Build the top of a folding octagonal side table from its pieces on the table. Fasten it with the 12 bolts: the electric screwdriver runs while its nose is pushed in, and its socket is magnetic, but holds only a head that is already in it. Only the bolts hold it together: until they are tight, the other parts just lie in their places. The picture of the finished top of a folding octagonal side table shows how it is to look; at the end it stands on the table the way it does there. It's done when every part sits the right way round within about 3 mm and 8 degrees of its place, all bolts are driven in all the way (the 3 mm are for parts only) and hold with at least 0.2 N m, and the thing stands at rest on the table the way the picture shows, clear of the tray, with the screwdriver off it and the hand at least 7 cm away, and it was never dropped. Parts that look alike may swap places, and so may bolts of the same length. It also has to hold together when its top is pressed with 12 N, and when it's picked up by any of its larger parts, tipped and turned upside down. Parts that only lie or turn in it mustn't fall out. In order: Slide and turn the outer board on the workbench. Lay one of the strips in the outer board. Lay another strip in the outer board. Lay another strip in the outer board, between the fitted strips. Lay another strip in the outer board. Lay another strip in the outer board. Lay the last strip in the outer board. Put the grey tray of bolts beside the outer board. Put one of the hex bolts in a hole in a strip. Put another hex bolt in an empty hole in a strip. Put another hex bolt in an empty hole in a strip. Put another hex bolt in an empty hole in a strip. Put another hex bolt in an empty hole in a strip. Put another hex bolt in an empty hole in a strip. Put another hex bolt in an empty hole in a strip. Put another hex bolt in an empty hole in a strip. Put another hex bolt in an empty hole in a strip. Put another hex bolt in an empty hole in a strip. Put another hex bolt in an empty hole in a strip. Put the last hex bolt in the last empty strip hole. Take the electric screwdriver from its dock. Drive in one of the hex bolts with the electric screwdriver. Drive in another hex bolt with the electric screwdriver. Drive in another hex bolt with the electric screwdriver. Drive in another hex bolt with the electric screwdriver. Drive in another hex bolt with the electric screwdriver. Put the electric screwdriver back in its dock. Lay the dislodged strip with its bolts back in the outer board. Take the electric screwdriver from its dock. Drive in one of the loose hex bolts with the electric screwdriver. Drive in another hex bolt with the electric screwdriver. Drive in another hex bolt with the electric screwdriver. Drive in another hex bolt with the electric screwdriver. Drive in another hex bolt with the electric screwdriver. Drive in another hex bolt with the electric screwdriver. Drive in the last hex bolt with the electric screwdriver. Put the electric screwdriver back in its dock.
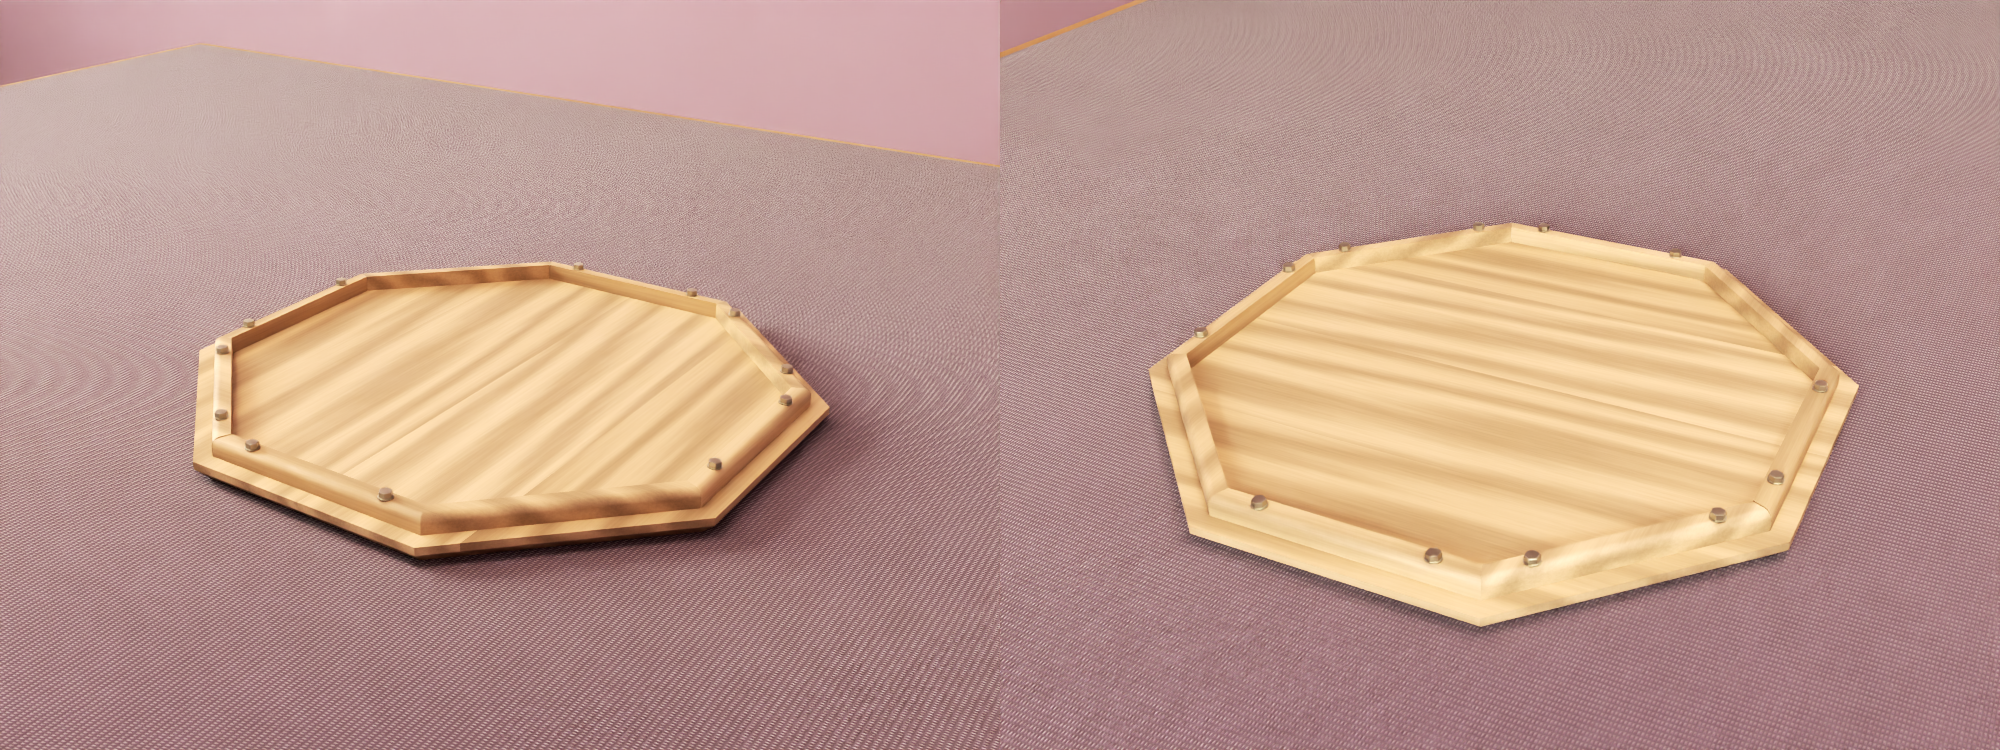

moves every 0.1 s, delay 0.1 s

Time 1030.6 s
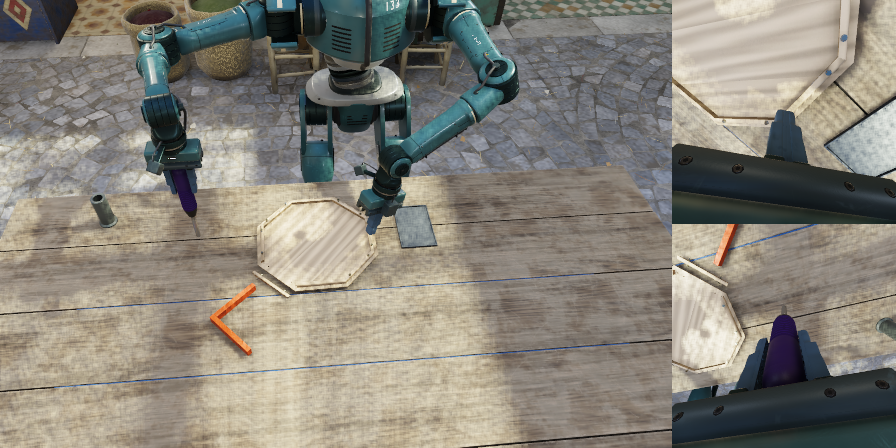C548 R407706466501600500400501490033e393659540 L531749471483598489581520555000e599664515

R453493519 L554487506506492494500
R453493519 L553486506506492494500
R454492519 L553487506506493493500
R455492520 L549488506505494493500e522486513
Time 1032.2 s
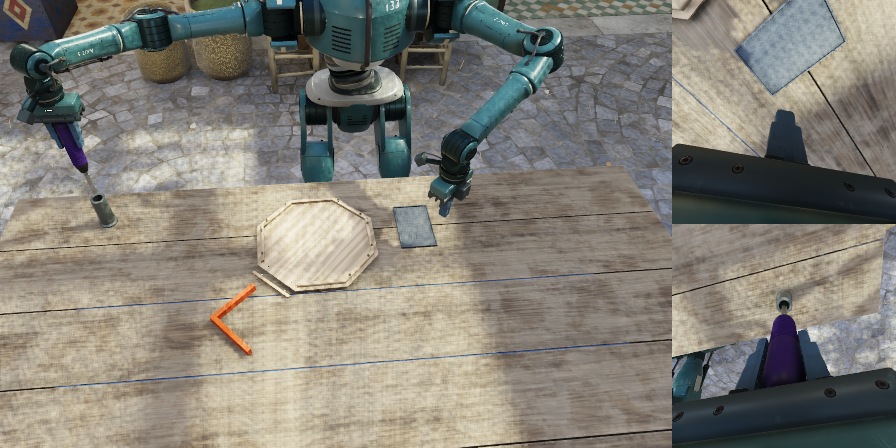C548 R344698491500600500400500491033e388657551 L569740476500600501571499571000e619654524

hold
hold
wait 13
R501500500
R501504500
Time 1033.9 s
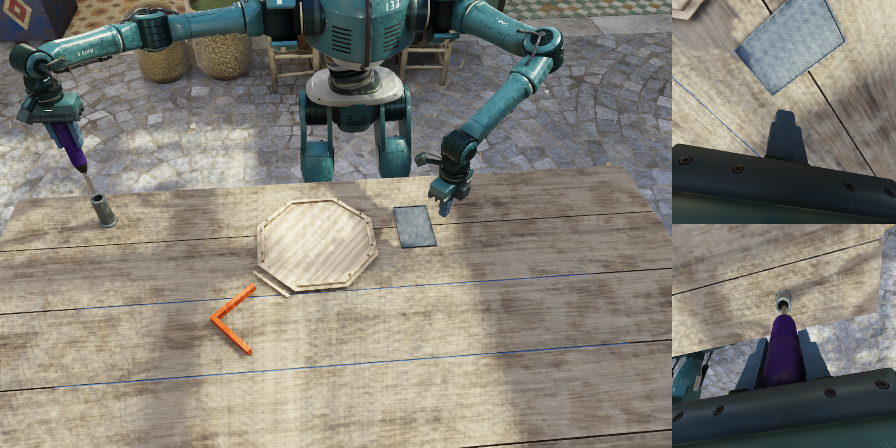C548 R344698491500600500400500491033e388657551 L569740476500600501571499571000e619654524

R501508500
R501513500
R501516500
R501517501
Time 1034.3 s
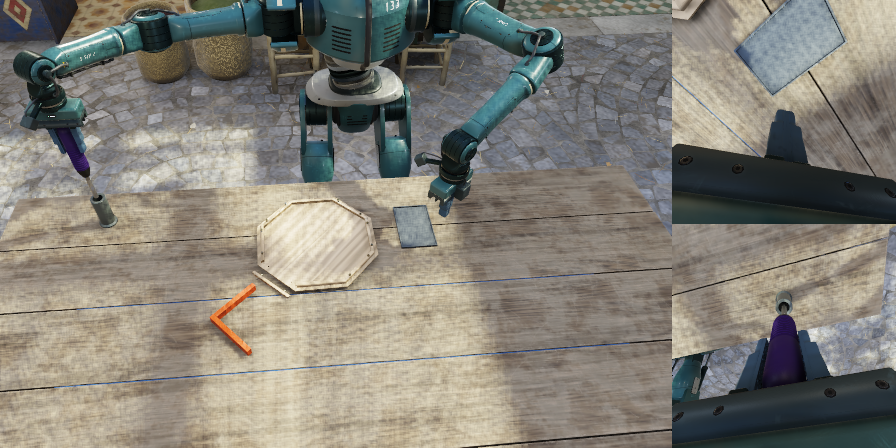C548 R345704490500600500400500490033e387658552 L569740476500600501571499571000e619654524

R501519501
R501523500
R501526499
R501526500
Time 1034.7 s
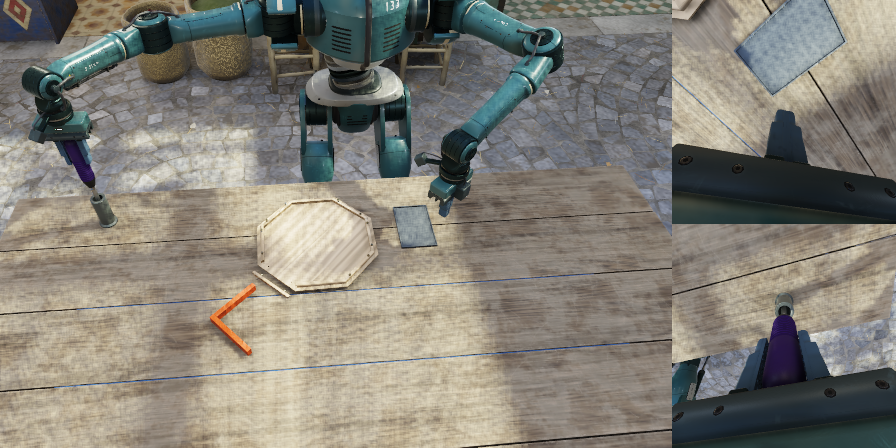C548 R345715490500600500400500490033e387660553 L569740476500600501571499571000e619654524

R500522500
R500516501
R500510501
R500507501
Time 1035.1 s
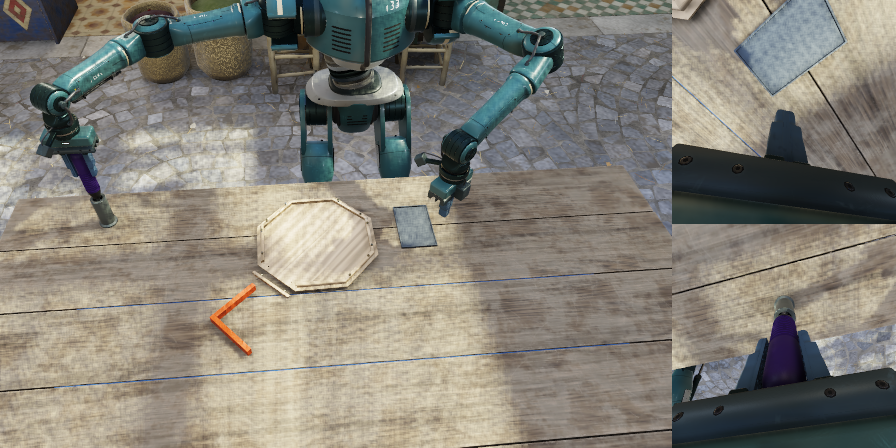C548 R345722491500600500400500490033e387662554 L569740476500600501571499571000e619654524

R500506500
R500506500
R501504500
hold
